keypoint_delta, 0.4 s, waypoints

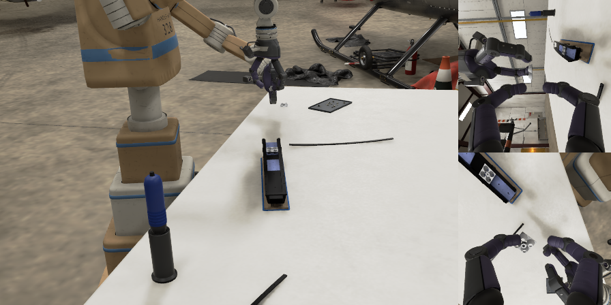R 91 381 1433, 0 100 -1, -64 0 77, 40, tips 0 -29 130, 0 28 131. L 112 384 1479, 2 0 -100, 0 100 0, 24, tips 0 21 130, 0 -20 131. Base. Camera 558, -2 37 93, 100 6 0

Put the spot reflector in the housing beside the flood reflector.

R500500500t500500500i500500500 L499500500501495500501504500t500500500i500500500 B505512500
